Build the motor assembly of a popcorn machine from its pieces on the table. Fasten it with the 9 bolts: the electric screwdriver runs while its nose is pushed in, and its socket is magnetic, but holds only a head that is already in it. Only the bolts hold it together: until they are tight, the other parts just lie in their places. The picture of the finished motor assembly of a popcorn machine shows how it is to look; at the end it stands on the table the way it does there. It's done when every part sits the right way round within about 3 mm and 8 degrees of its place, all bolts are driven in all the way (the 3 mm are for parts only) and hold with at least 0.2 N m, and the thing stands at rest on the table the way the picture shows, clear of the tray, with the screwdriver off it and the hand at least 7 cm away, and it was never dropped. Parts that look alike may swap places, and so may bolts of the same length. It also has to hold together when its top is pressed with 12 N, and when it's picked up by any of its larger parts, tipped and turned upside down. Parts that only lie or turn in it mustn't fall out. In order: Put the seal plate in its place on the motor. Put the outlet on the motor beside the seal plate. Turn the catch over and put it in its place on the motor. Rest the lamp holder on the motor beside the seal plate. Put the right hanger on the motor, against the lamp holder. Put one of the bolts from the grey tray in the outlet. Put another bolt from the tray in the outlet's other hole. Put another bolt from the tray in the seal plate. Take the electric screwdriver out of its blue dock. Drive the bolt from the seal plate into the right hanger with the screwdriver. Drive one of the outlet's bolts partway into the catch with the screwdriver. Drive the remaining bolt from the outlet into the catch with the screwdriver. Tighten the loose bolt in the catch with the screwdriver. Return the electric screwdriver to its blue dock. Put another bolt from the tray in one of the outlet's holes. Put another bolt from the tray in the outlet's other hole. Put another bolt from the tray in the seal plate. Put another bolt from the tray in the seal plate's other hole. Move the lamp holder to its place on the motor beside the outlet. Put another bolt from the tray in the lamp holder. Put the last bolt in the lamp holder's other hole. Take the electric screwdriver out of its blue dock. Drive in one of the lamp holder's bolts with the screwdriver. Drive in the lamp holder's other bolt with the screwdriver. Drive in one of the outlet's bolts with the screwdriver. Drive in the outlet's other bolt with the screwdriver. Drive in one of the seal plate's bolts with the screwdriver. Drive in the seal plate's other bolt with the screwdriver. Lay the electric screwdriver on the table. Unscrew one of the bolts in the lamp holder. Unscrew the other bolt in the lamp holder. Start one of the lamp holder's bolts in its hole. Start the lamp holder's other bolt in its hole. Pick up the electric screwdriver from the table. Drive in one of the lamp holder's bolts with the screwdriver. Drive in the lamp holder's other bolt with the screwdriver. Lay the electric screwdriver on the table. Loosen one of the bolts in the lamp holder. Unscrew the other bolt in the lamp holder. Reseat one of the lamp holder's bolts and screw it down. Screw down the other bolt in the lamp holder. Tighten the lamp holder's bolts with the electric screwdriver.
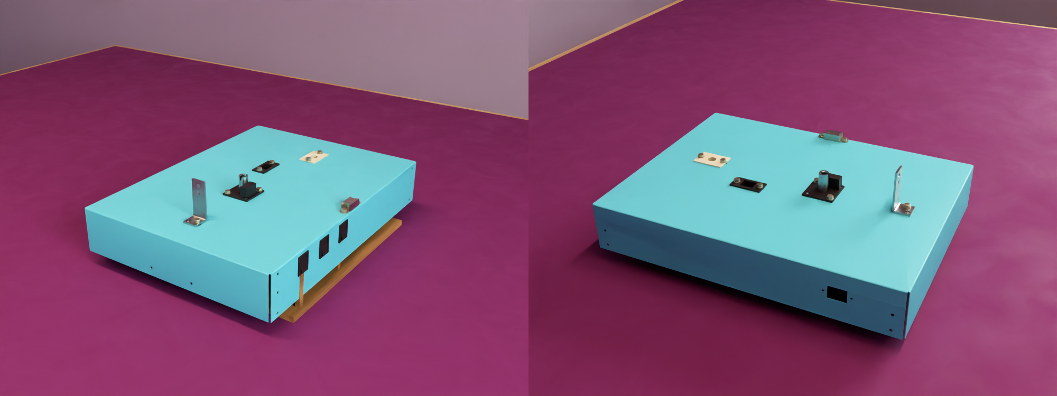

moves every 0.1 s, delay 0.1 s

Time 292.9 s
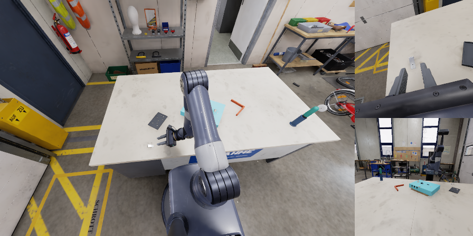C554 R471687339413549493491498600032e521575349 E494554

R490509497
hold
R500500499
hold
hold
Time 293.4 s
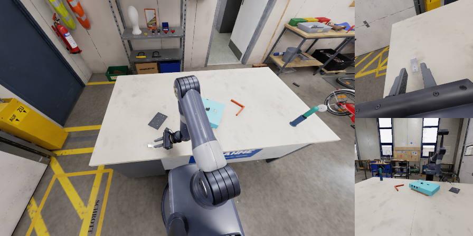C554 R467692337412546492491500600032e516581351 E494554

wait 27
R499501500
R497503500
R497504499
R497503499
R497502500
R498503500
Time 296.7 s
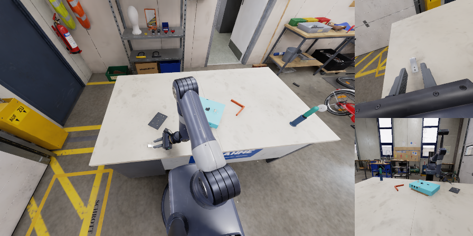C554 R465694337412546492491500600032e514583351 E494554

R498503499
R498503498
R497503499
R496503499
R496502499
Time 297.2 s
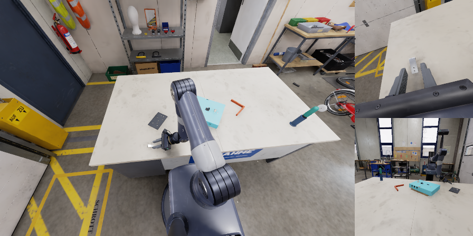C554 R463696337412546492491500600032e512585351 E494554

R496502500
R496503500
R497503500
R498502499
hold
